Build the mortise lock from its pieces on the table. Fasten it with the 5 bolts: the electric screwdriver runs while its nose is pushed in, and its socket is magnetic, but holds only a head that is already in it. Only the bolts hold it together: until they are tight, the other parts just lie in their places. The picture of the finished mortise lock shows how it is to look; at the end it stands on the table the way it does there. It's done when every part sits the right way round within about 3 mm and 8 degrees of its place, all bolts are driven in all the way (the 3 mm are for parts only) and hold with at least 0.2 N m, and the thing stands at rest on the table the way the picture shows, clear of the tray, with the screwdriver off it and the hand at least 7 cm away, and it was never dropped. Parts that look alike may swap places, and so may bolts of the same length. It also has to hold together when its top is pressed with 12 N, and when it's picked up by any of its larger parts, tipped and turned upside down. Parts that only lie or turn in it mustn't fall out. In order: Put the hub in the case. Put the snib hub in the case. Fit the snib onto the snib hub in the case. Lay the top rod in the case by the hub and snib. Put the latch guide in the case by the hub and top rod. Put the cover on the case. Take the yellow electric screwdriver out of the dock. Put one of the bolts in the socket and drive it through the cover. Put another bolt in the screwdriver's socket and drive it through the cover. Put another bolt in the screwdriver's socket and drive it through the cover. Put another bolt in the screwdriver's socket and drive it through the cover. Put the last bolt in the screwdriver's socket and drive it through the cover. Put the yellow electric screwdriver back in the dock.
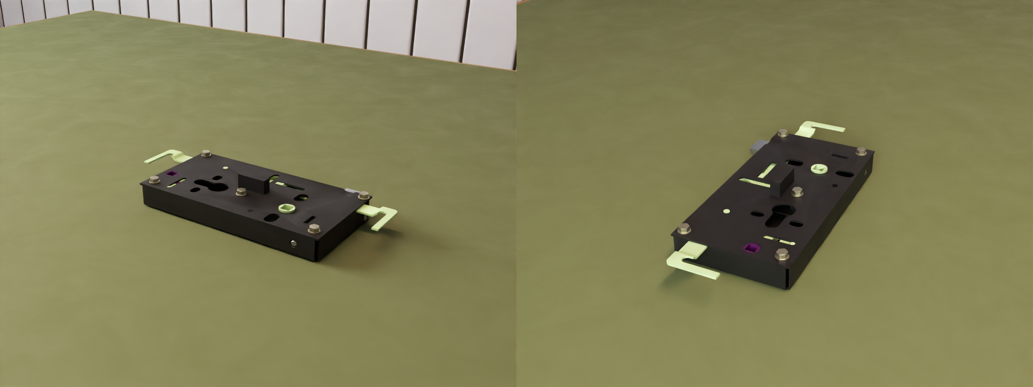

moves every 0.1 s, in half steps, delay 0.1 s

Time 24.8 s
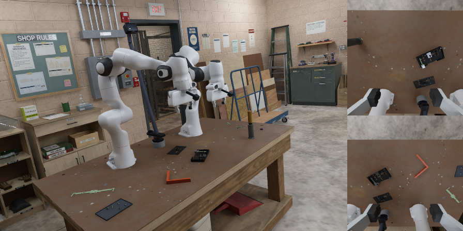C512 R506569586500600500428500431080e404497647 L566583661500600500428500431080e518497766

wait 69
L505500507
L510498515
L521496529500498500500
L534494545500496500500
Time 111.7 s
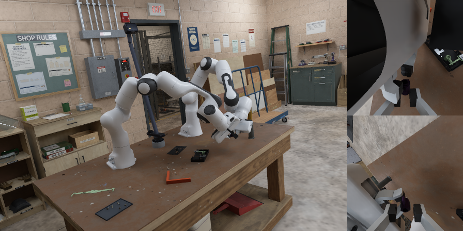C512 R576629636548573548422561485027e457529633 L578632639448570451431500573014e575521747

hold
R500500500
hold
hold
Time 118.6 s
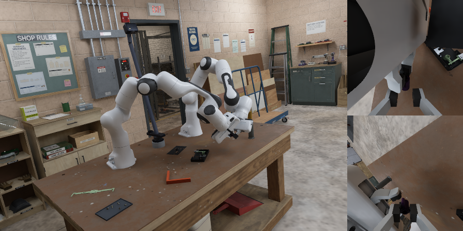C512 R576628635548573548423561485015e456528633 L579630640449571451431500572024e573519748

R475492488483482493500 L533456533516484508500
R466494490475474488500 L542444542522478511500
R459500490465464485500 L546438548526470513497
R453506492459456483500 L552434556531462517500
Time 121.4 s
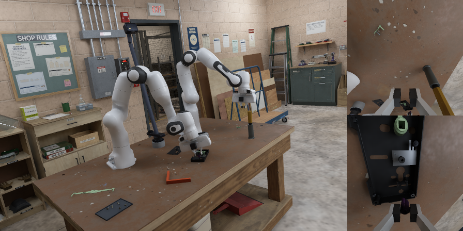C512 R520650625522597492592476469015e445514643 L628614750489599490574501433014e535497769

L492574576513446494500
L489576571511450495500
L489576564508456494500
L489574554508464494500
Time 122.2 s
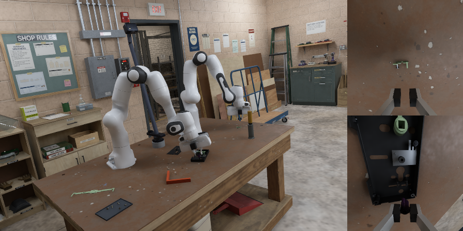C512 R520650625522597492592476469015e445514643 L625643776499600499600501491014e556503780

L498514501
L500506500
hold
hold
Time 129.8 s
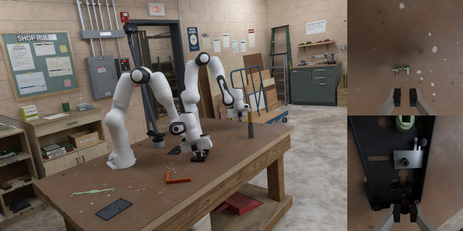C512 R520654625514598488594483469015e448517648 L625647777499600500600501493014e559504781

R500506500
R499506498
hold
R499504498
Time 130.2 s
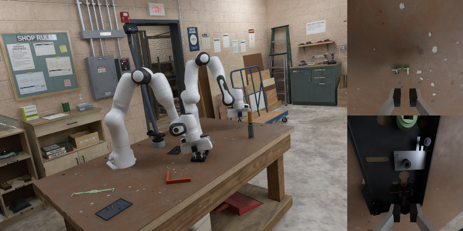C512 R520656625514598488594483469015e449518648 L625647777499600500600501493014e559504781

R500504500
R499506498
hold
R500504500501500502500
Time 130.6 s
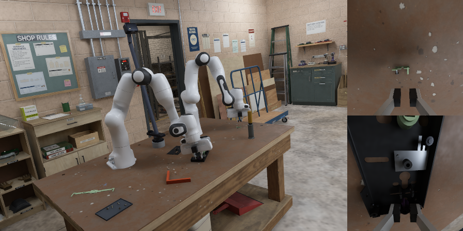C512 R520657625514598488594483469015e450518647 L625647777499600500600501493014e559504781

R500502500501500504500
R498502501502500506500
R497500500502500506500
R496500501
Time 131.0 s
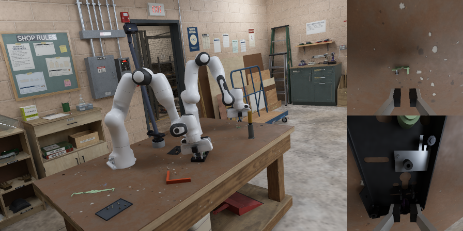C512 R520657625512599489594485469015e450518647 L625647777499600500600501493014e559504781

hold
R498500501499500496500
R498500501497500492500
R498500501496500491500
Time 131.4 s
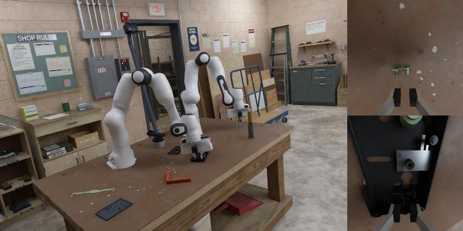C512 R519657625512599489594485469015e450518647 L625647777499600500600501493014e559504781

R498500501496500491500
R498500501497500492500
R500500500498500494500
hold
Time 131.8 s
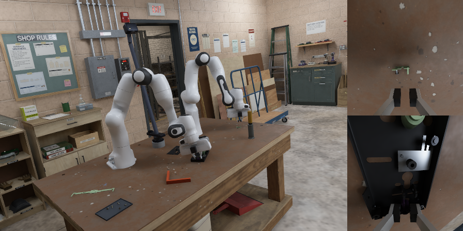C512 R519657625518597486593479470015e450518649 L625647777499600500600501493014e559504781

hold
hold
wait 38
R500498500
R500496500
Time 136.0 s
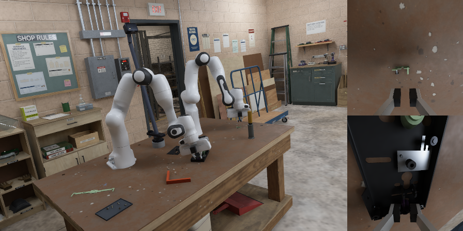C512 R519657625519597486593478470015e450519649 L625647777499600500600501493014e559504781

R500496500
R500496500
R500494500
R500490500
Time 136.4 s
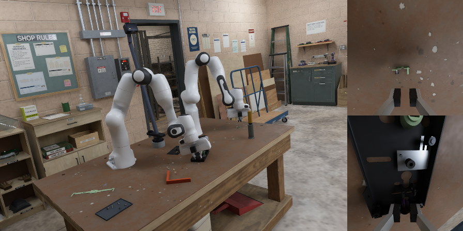C512 R519656625519597486593477470015e449518649 L625647777499600500600501493014e559504781

R500488500
R502484499502500499500
R503480498503500498500
R503478498505502497500
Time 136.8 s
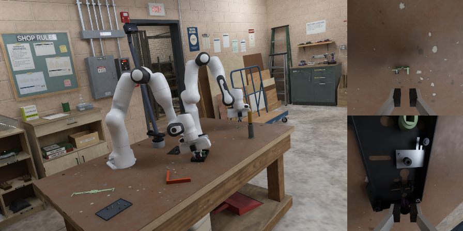C512 R519653625520597487592477470015e448516649 L625647777499600500600501493014e559504781

R503482498
R503490498
R502496499502500499500
hold
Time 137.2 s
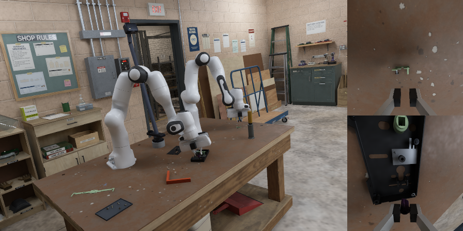C512 R520650625521597489592477468015e445514647 L625647777499600500600501493014e559504781

hold
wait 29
R500502500498500501500
R501508502496502505500
R502516503494502509500
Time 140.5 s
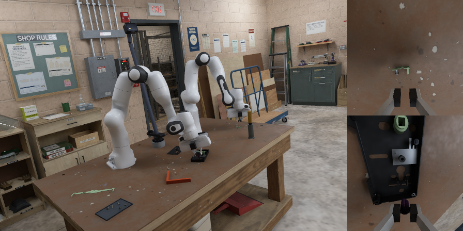C512 R520650624521597489592476468015e445514646 L625647777499600500600501493014e559504781

R501518504492502510500
R501516504493502507500
R501514502496502505500
R500512500
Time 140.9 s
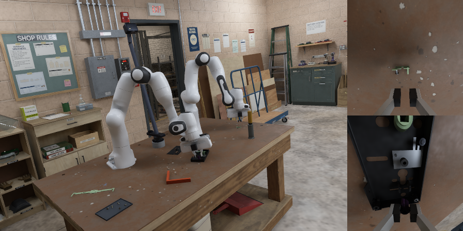C512 R520654625514598484593481467015e449517652 L625647777499600500600501493014e559504781

R500508500498500501500
R500506500
R502504499
R500504497
